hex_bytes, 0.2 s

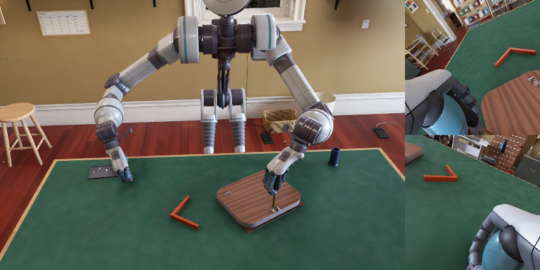R -370 1023 1244, 22 97 7, 21 3 -98, 0, tips 24 49 133, 28 64 135, 9 55 83. L 259 871 996, 0 100 0, 80 0 61, 22, tips 25 -37 153, 34 -79 154, 8 -79 155. Base. Camera 1795, -1 53 85, 100 3 0

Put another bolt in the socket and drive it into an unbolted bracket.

800800800800800800FFF8008008008008008008008008007FB7FD7A1800800800F12800800800800800800800800800800800800
